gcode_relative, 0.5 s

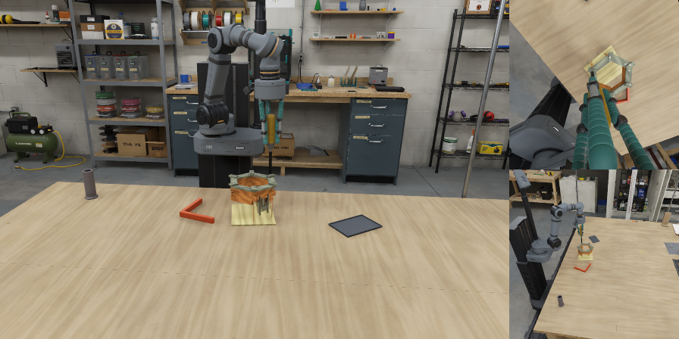R 420 247 264, 1 3 -100, 97 24 1, 30. Base. Camera 1675 315 595, -94 -9 -33, -10 100 0

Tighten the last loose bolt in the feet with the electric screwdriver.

G91 G1 X0.0 Y-0.1 Z-0.7 A0.0 B0.0 C0.0 S19.9
